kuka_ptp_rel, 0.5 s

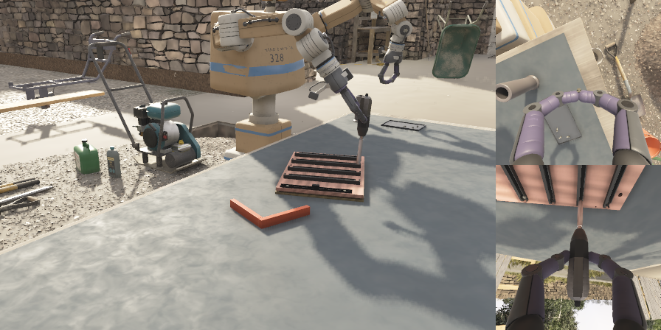R joints 102 51 -93 65 -59 9 -7, 610 -403 923, 56 24 -79, -42 91 -1, 22, tips 0 -19 146, 0 20 145. L joints 127 27 -133 87 -78 38 28, 401 330 899, -20 7 -98, 34 94 0, 0, tips 0 8 129, 0 -6 130. Torso joints 400. Base. Camera 1080 -1542 1196, -57 75 -33, 80 60 0

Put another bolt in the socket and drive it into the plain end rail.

R: PTP_REL {A1 -8.58, A2 -0.50, A3 15.34, A4 -1.59, A5 -5.73, A6 -7.91, A7 -4.58}
R: GRIP(7.1)
R: SET_thumb({thumb_x 0.0, thumb_y 1.0, thumb_z -0.1})
R: SET_index({index_x 0.0, index_y 1.0, index_z 1.7})
L: PTP_REL {A1 -1.50, A2 0.18, A3 -0.35, A4 0.37, A5 1.58, A6 -1.07, A7 1.00}
L: GRIP(0.6)
SET_torso({t1 11.0})
